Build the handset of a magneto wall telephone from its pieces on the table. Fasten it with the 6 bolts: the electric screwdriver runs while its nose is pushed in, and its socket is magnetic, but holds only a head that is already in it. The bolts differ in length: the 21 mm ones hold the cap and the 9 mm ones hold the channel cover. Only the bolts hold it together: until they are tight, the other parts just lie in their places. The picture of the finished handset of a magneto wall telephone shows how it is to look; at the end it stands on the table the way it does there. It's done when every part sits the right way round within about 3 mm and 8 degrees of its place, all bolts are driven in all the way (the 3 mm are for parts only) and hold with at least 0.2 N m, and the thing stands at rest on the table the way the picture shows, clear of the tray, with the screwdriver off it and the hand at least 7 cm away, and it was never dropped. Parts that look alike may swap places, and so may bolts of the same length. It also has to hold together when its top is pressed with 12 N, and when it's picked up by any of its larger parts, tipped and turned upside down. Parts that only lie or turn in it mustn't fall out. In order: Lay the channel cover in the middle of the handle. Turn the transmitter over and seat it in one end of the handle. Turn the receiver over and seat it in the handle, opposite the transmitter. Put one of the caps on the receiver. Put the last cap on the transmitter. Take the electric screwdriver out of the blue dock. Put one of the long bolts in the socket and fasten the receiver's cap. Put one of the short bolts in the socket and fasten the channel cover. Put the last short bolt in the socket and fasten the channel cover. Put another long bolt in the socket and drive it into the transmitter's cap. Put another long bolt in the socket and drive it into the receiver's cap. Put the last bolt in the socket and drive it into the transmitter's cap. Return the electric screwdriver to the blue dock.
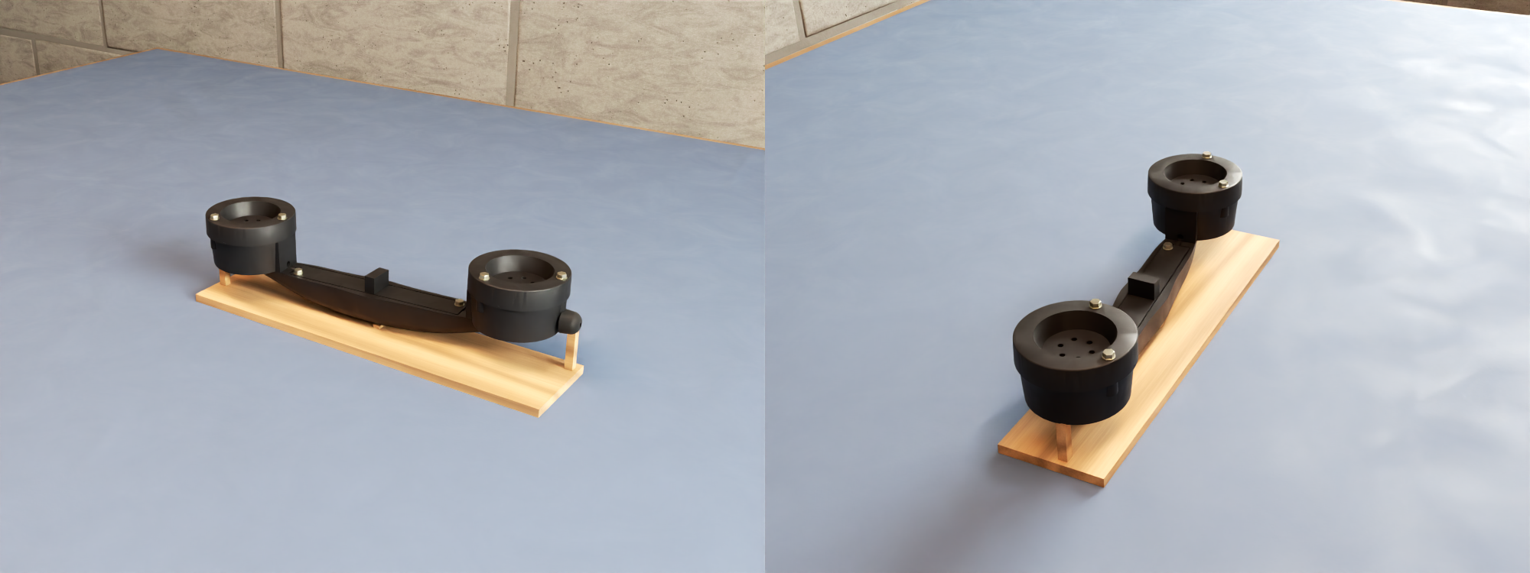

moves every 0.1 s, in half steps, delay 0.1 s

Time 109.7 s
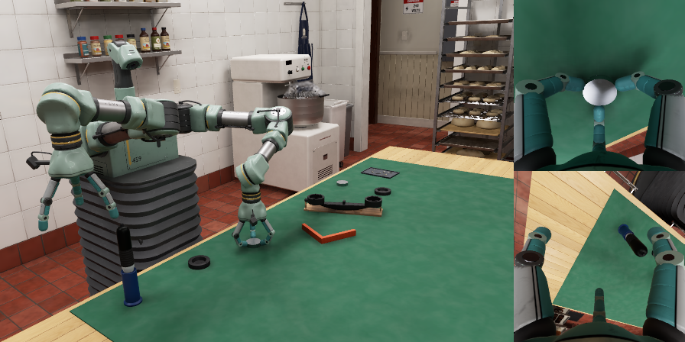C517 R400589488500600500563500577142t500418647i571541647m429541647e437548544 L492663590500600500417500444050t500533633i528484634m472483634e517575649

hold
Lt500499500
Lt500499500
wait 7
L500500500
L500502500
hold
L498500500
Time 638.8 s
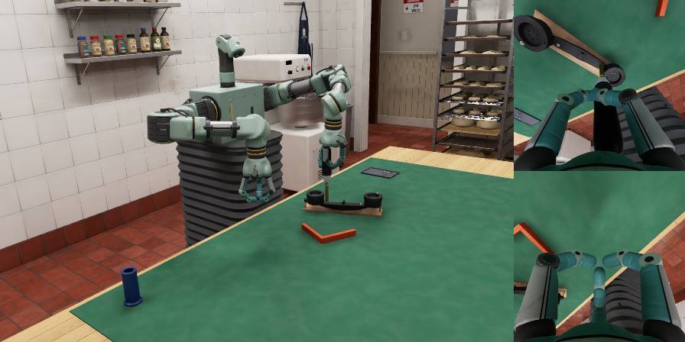C517 R497629597499600501418499557011t500486632i512507633m488507633e427564594 L563620649496600506431502427028t500492638i495484643m459503643e577547714

L501502504
L501502504
L500502502
L498502502
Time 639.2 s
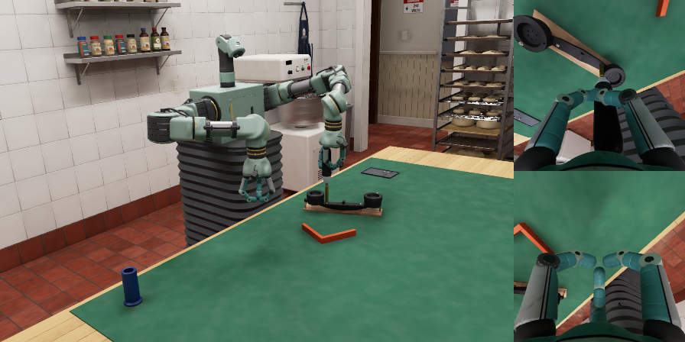C517 R497629597499600501418499557011t500486632i512507633m488507633e427564594 L564621649496600507431502427028t500492638i495484643m459503643e577547714

L498502502
L498504502
L501496504
hold
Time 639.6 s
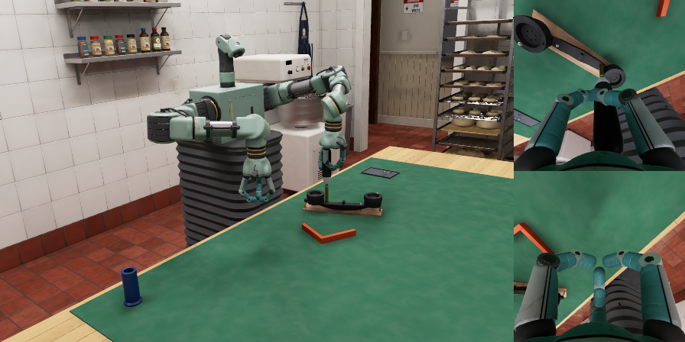C517 R497629597499600501418499557011t500486632i512507633m488507633e427564594 L563621649496600506431502427029t500492637i495484643m459503643e577548714

L501494504
hold
hold
hold
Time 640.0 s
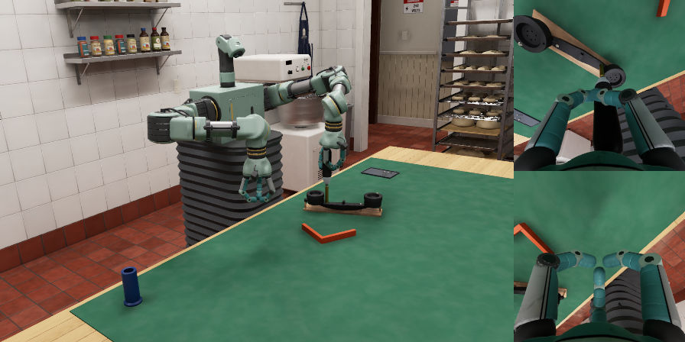C517 R497629597499600501418499557011t500486632i512507633m488507633e428564594 L564621649496600507431502427028t500492638i495484643m459503643e577548714

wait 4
L498500502
L498504502
L498510502
L499512504
hold
hold
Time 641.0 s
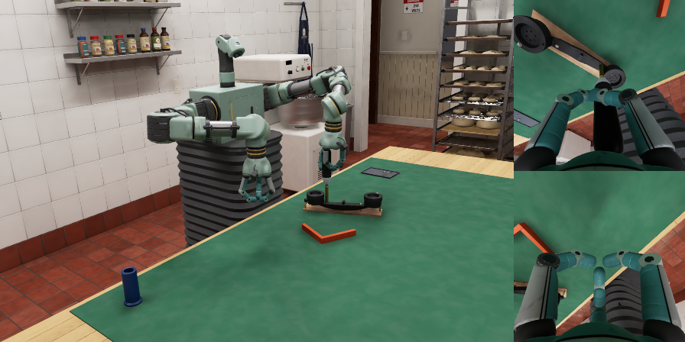C517 R497629597499600501418499557011t500486632i512507633m488507633e428564594 L563622649496600507431502427029t500492637i495484643m459503643e577548713

hold
L501508504
hold
hold
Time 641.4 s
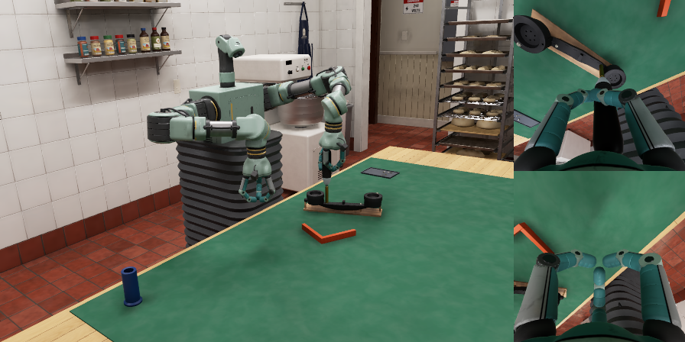C517 R497629597499600501418499557011t500486632i512507633m488507633e428564594 L564622649496600507431502427029t500492637i495484643m459503643e577549713

hold
L499508504
hold
hold
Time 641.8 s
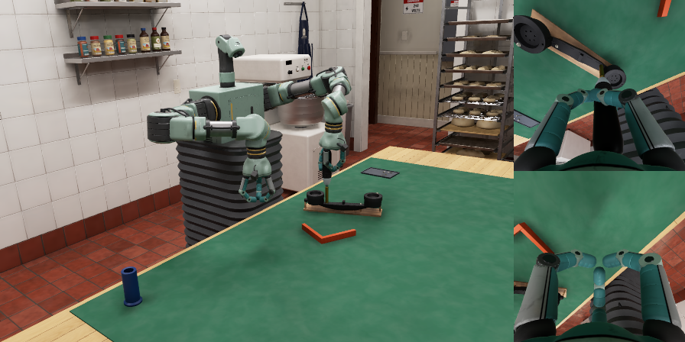C517 R497629597499600501418499557011t500486632i512507633m488507633e428564594 L564623649496600507431502427029t500492637i495484643m459503643e577549713

L499508504
hold
hold
hold
